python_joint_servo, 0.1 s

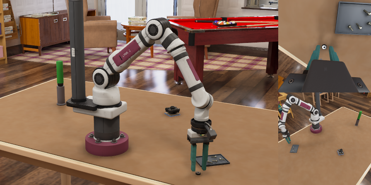R joints 96 42 105 -9 37 -146, -40 -396 27, 0 0 -100, 64 -76 0, 27. Camera -1351 -843 701, 85 44 -28, 46 -89 1
arm.servo_j([1.673, 0.741, 1.838, -0.162, 0.653, -2.544])
arm.gripper.move(0.027)

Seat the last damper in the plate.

arm.servo_j([1.676, 0.750, 1.837, -0.160, 0.645, -2.546])
